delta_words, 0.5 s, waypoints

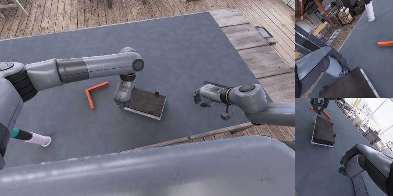R 247 578 272, -1 100 0, -61 0 79, 10, tips 17 34 123, 25 60 124, 6 60 124, -13 41 66. L -115 593 284, 0 100 0, 29 0 96, 0, tips 17 -40 123, 24 -54 124, 6 -53 124, -14 -43 56. Base. Camera 691, 0 89 46, 100 0 0

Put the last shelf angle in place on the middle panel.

R left 1 tipaway 0 open 1t500500500i500499500m500500500r500500500 L down 12 near 1 tipaway 0t501487496i499508496m500506497r500500500
